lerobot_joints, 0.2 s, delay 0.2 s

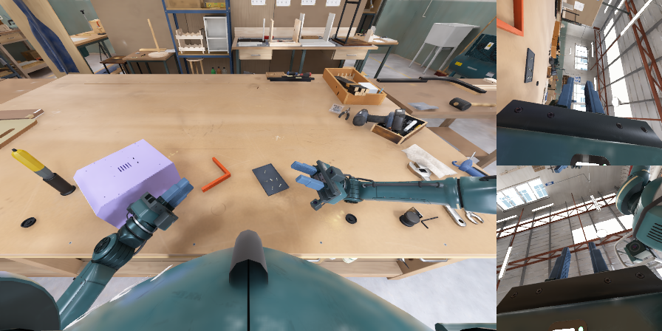R joints 76 53 -122 95 36 81 33, 385 -127 231, -7 87 48, -100 -8 0, 35. L joints -28 30 -1 124 137 -24 -19, 389 174 170, 76 -63 18, -14 11 98, 22. Torso joints 372. Base. Head 0 46. Camera 110 0 541, 69 0 -72, 0 -100 0
{"right_j1.pos": 76.5, "right_j2.pos": 53.3, "right_j3.pos": -121.5, "right_j4.pos": 95.0, "right_j5.pos": 36.1, "right_j6.pos": 81.0, "right_j7.pos": 32.6, "right_grip.pos": 32, "left_j1.pos": -27.8, "left_j2.pos": 29.9, "left_j3.pos": -0.6, "left_j4.pos": 123.9, "left_j5.pos": 137.0, "left_j6.pos": -24.3, "left_j7.pos": -18.5, "left_grip.pos": 20, "t1.pos": 372.0, "forward.pos": 0.0, "left.pos": 0.0, "turn_left.pos": 0.0, "pan.pos": 0.1, "tilt.pos": 46.0}

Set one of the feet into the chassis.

{"right_j1.pos": 82.2, "right_j2.pos": 55.5, "right_j3.pos": -120.3, "right_j4.pos": 87.7, "right_j5.pos": 21.2, "right_j6.pos": 91.1, "right_j7.pos": 22.4, "right_grip.pos": 38, "left_j1.pos": -27.8, "left_j2.pos": 30.3, "left_j3.pos": -0.6, "left_j4.pos": 124.2, "left_j5.pos": 137.0, "left_j6.pos": -23.9, "left_j7.pos": -18.2, "left_grip.pos": 20, "t1.pos": 369.9, "forward.pos": -0.1, "left.pos": 0.2, "turn_left.pos": 0.0, "pan.pos": 0.1, "tilt.pos": 45.9}
